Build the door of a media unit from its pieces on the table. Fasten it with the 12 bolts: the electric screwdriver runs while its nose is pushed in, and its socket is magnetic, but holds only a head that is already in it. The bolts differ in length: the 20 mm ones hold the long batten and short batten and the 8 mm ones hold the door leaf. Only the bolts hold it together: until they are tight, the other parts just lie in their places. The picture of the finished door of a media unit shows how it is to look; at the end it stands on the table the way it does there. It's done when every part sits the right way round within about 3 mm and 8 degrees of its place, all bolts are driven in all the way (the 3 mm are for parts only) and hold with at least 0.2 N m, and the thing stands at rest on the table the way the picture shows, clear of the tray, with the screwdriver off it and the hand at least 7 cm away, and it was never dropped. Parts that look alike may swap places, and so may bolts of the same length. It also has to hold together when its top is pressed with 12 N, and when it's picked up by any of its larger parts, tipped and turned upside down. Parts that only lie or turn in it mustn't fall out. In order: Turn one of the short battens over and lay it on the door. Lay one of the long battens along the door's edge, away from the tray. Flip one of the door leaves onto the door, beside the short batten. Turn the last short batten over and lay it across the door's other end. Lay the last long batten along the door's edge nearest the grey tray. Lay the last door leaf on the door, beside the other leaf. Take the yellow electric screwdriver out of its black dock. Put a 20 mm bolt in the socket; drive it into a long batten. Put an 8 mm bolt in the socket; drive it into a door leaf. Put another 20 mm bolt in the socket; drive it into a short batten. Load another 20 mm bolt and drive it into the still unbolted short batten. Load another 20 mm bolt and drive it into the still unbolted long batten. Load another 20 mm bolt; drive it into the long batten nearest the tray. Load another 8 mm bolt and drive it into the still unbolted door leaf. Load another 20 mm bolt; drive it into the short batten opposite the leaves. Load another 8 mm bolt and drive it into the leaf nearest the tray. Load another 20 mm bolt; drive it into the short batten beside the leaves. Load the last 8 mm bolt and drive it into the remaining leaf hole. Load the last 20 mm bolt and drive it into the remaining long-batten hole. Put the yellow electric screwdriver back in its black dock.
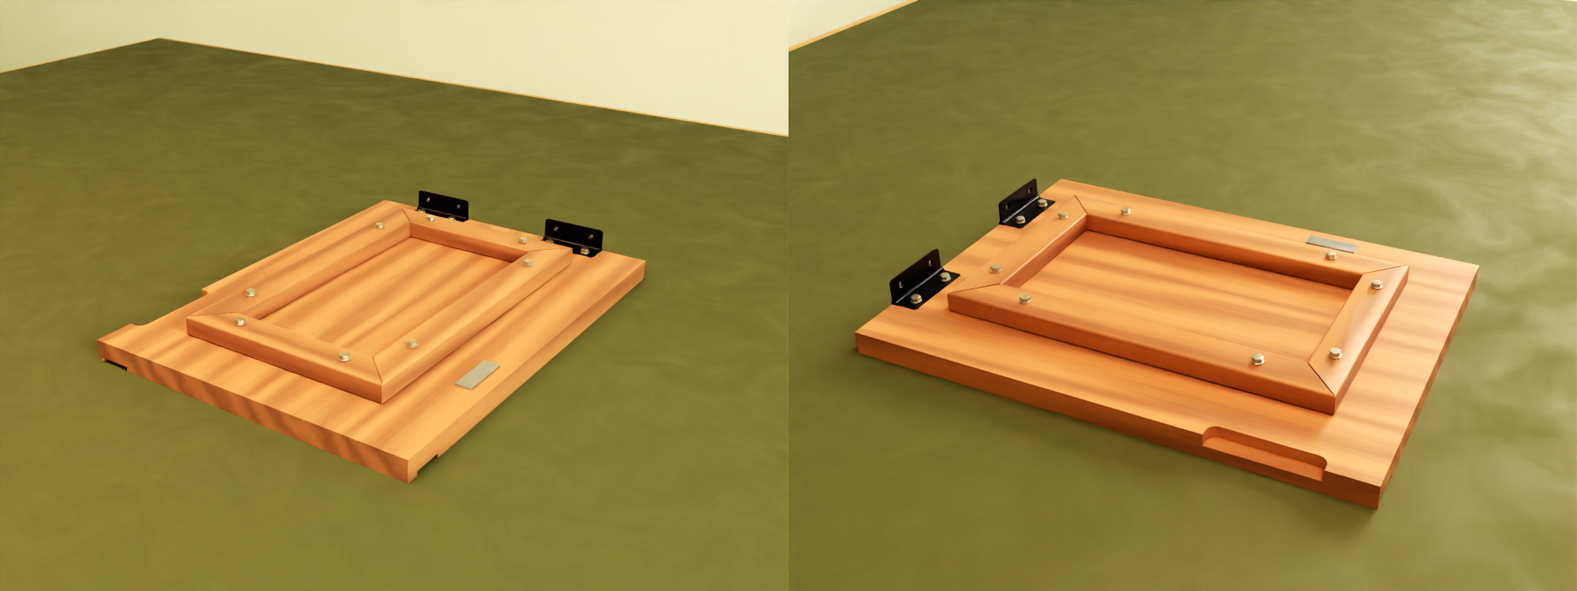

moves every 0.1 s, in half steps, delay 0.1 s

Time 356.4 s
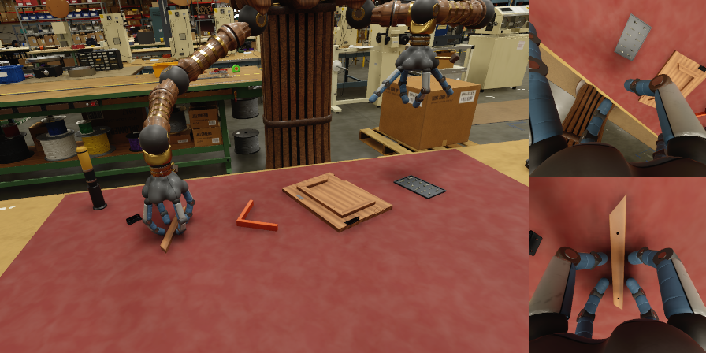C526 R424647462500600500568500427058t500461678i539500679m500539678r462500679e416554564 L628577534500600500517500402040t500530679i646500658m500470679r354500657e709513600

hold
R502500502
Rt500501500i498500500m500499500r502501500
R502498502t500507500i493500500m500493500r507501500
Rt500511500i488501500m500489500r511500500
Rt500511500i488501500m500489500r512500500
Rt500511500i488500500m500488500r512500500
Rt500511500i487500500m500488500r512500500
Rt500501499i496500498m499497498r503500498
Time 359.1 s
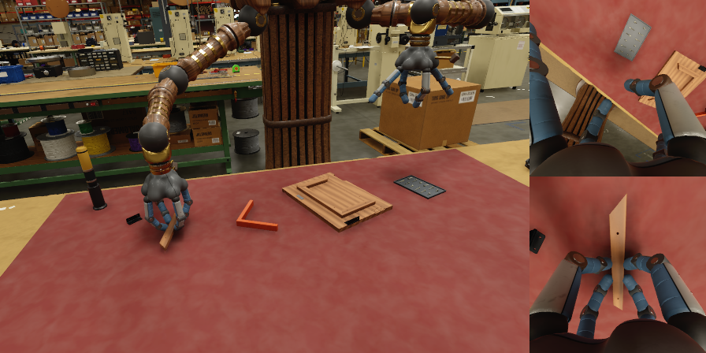C526 R424644461500600500568500427032t500474677i525502677m502525677r475499677e416553564 L628577534500600500517500402040t500530679i646500658m500470679r354500657e709513601

R515454506500498500500m493494497
R529450511500496500500e490480501
R548450516500494500500
R565454520500492500500i495493498
R582464524500492498500
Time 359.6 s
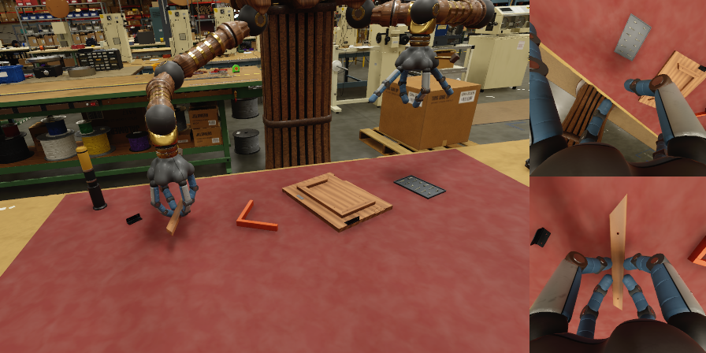C526 R434631464499600499571500430032t500474677i525502677m501525677r475499678e411549566 L628577534500600500517500402040t500530679i646500658m500470679r354500657e709513601

R592474527502492498500e507502493
R596482529502490500500r507507496
R596488529502488500500
R598494530502488498500e520510483
R600498530502490500500i494493497
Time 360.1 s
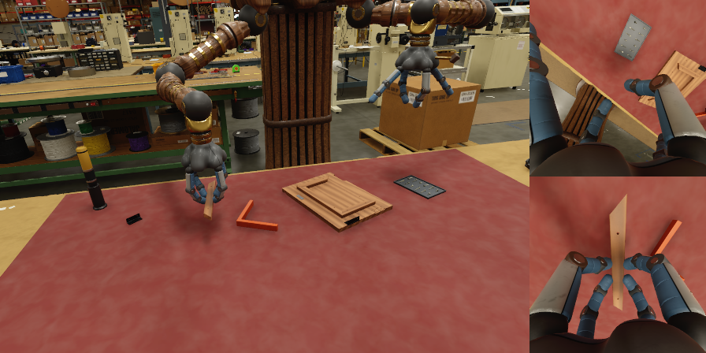C526 R460627472500600500578500437032t500474677i525501678m501525677r475499677e413551566 L628577534500600500517500402040t500530679i646500658m500470679r354500657e709513600

R602498530500490500500
R602498528500490498500e529512474
R600496528502488498500
R598496528502488500500
R598498528500490500500e539508469
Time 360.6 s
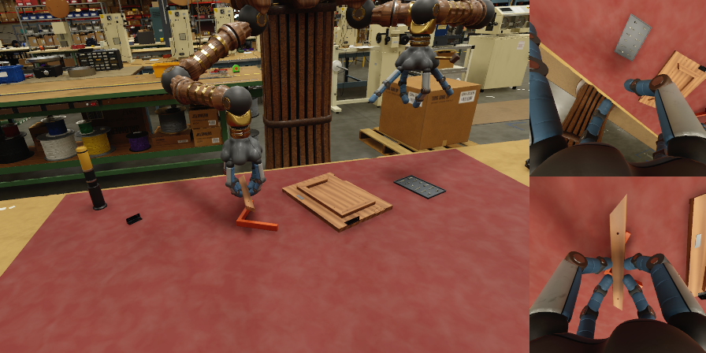C526 R487627479499600500584501445032t500474677i525501677m501525677r475499677e421554560 L629577534500600500517500402040t500530679i646500658m500470679r354500657e709513600

R596500527500490498500
R594500527500490498500
R596502527500490500500e548508466
R598500528500488500500
R600498530500488500500
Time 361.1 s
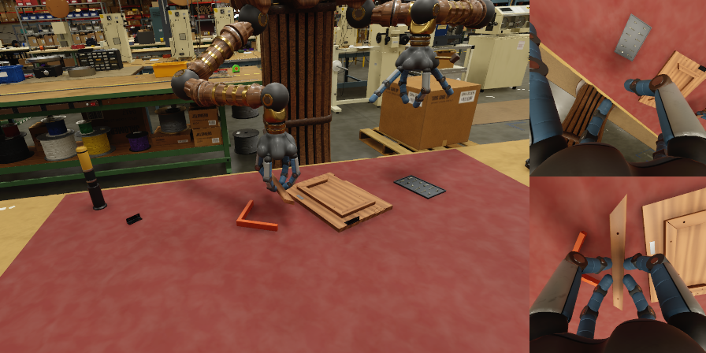C526 R511627485499600500588501453032t500474677i525501677m501525677r475499677e429556554 L629577534500600500517500402040t500530679i646500658m500470679r354500657e709513600

R600498530500490498500e560506465
R600498530500490498500
R598498530500488498500
R597500533500490498500r507506497
R594502529500490500500e571500467
